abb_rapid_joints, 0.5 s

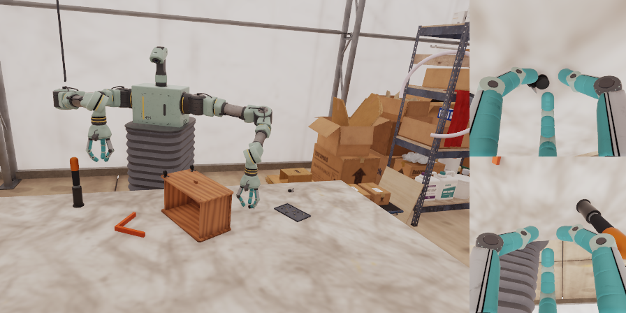R joints 95 20 -87 87 -125 116 -52, 530 -68 238, -1 0 -100, -17 -98 0, 27, tips 0 -22 146, 18 11 146, -19 11 146. L joints 83 83 -112 93 -113 72 -75, 357 563 27, 0 0 -100, 40 -92 0, 31, tips 0 24 146, 20 -11 147, -20 -12 146. Torso joints 357. Base. Camera 1720 674 705, -94 -13 -31, -16 99 6
T_ROB_R: MoveAbsJ [94.8,20.0,-87.1,87.0,-124.6,116.3,-51.6], vmax, fine, tool0;
T_ROB_R: g_MoveTo 27.3;
T_ROB_R: Set_thumb [0.0,-21.7,146.1];
T_ROB_R: Set_index [18.3,10.7,146.2];
T_ROB_R: Set_middle [-19.1,11.0,146.3];
T_ROB_L: MoveAbsJ [82.7,83.4,-111.7,93.3,-113.1,71.8,-75.0], vmax, fine, tool0;
T_ROB_L: g_MoveTo 30.6;
T_ROB_L: Set_thumb [0.0,23.7,146.3];
T_ROB_L: Set_index [20.0,-11.4,146.6];
T_ROB_L: Set_middle [-20.0,-11.6,146.2];
Set_torso [356.9];
Set_base [0.0,0.0,0.0];

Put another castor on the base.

T_ROB_R: Set_thumb [0.0,-21.2,146.0];
T_ROB_R: Set_index [18.2,10.5,146.3];
T_ROB_R: Set_middle [-19.0,10.8,146.4];
T_ROB_L: MoveAbsJ [80.9,82.5,-112.1,92.4,-112.3,69.0,-73.7], vmax, fine, tool0;
T_ROB_L: g_MoveTo 30.8;
T_ROB_L: Set_thumb [0.0,23.0,146.2];
T_ROB_L: Set_index [19.4,-11.6,146.5];
T_ROB_L: Set_middle [-20.1,-11.7,146.2];
